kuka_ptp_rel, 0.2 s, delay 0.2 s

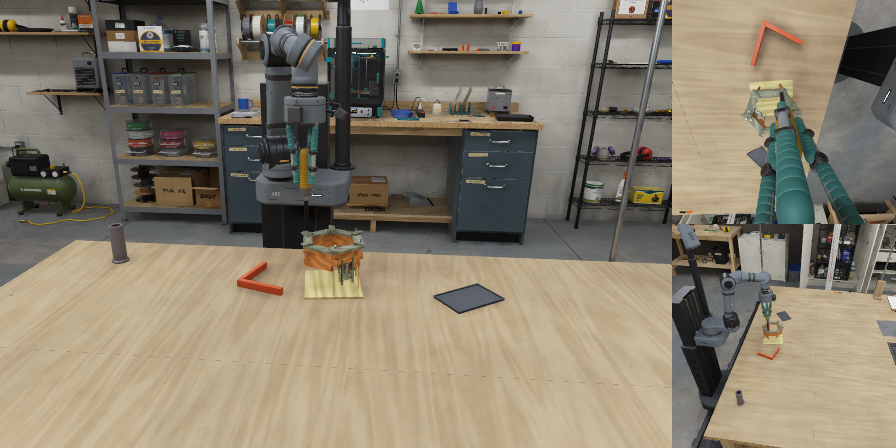R joints -1 -26 -3 103 -29 94 42, 451 118 283, 2 0 -100, -68 -73 -1, 30. Torso joints 679. Base. Camera 1675 315 595, -94 -9 -33, -10 100 0

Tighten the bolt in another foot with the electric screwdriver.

PTP_REL {A1 0.08, A2 0.07, A3 0.16, A4 -0.14, A5 0.02, A6 -0.02, A7 -0.15}
GRIP(19.9)
